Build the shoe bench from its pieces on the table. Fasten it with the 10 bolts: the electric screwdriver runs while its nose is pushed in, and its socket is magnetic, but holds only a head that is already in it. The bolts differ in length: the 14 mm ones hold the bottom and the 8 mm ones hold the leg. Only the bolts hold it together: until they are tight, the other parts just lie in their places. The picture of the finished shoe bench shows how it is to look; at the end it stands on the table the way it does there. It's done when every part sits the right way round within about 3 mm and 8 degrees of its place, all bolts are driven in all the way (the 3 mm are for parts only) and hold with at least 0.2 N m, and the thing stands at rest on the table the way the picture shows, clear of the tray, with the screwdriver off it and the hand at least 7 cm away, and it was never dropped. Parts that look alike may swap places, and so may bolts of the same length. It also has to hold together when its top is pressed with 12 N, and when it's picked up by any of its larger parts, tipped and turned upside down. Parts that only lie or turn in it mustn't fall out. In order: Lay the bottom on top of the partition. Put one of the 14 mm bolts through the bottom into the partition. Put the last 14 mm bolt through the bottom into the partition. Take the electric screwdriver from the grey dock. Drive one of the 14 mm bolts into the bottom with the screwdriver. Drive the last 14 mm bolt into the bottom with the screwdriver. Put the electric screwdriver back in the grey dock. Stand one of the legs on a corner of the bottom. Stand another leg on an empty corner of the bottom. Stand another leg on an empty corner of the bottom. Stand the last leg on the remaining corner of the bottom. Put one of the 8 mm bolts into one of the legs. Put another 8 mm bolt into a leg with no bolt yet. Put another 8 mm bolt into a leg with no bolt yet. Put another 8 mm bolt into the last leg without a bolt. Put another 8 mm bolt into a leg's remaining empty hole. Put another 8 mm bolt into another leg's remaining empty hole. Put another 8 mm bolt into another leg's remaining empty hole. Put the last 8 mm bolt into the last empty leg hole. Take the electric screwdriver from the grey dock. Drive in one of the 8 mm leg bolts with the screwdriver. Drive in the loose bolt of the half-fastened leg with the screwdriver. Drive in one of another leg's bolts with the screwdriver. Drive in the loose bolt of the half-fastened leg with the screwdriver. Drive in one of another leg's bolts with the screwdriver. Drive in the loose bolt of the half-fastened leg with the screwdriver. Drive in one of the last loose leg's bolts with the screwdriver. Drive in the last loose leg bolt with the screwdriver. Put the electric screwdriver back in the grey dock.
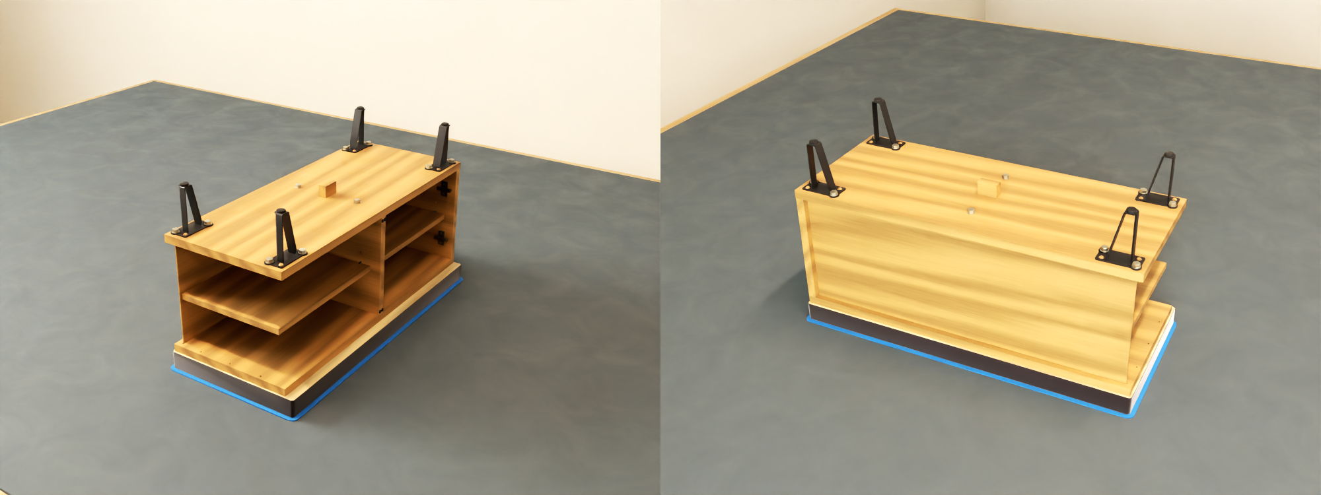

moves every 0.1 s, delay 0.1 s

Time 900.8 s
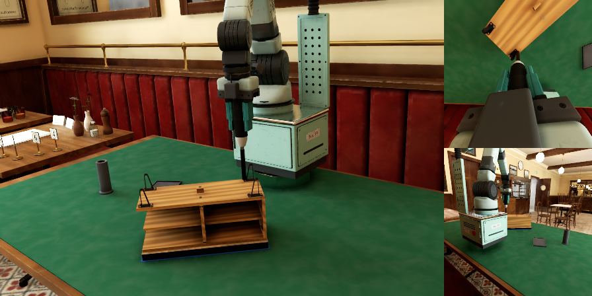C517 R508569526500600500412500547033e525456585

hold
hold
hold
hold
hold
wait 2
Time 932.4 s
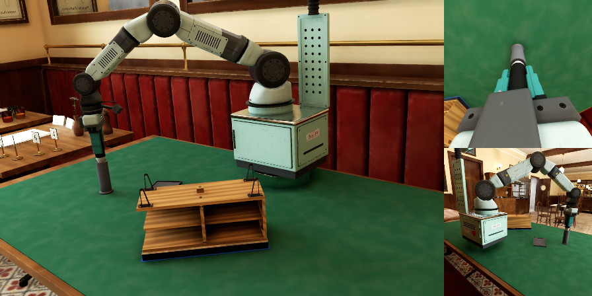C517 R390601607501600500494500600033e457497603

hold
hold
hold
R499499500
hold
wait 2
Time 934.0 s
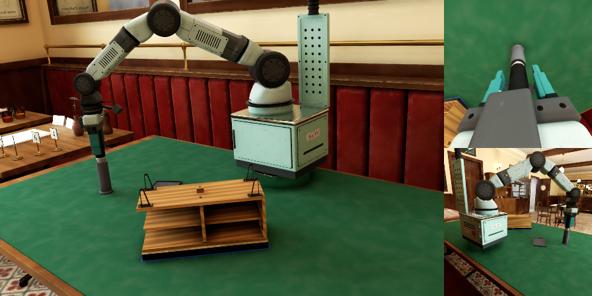C517 R389601607500600500494500600056e457497603

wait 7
R500499500
R500492500
R500484500
R500472500
R500464500
R500460500
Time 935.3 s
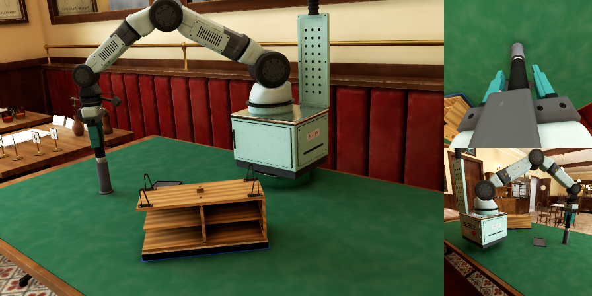C517 R389590607500600500494500600056e461491603

R500463500
R500469501
R500478501
R500489501
R500496500
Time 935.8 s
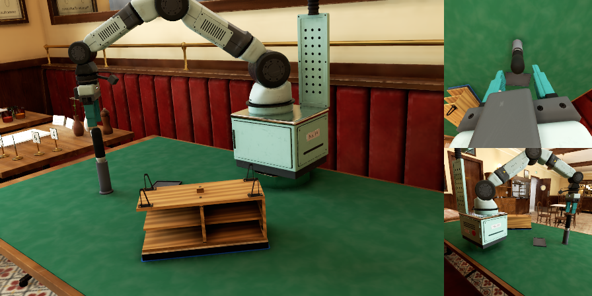C517 R389575607500600500494500600056e465486604

hold
hold
hold
hold
hold
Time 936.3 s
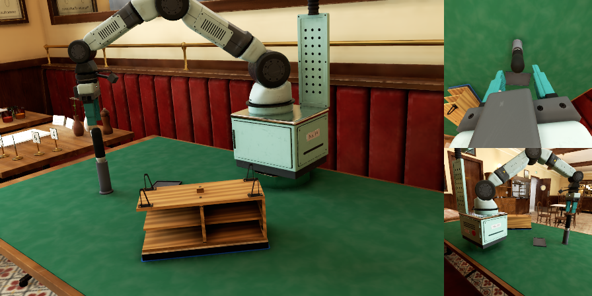C517 R389575607500600501494499600056e465486604

hold
hold
hold
hold
hold
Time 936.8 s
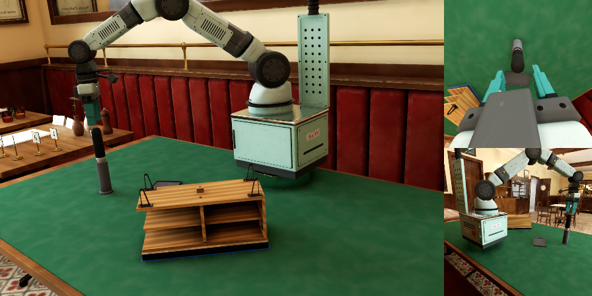C517 R389575607500600501494499600056e465486604

done
